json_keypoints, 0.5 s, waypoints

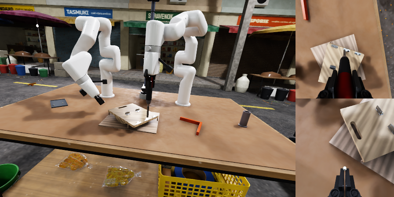R 404 -231 86, -29 47 -83, 85 52 0, 2. L 487 81 243, 2 0 -100, 94 -33 1, 30. Camera 1171 142 391, -94 -9 -32, -12 99 7
{"right": {"points": [438.3, -287.2, 186.3, 394.5, -236.3, 86.2, 413.2, -224.9, 86.3]}, "left": {"points": [485.3, 80.7, 362.8, 510.6, 72.6, 243.2, 463.7, 88.9, 242.5]}}

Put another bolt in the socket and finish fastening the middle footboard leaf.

{"right": {"points": [438.3, -287.2, 186.4, 395.3, -235.8, 86.3, 412.4, -225.3, 86.3]}, "left": {"points": [442.6, 41.1, 403.1, 464.9, 18.8, 286.0, 437.1, 40.4, 281.9]}}
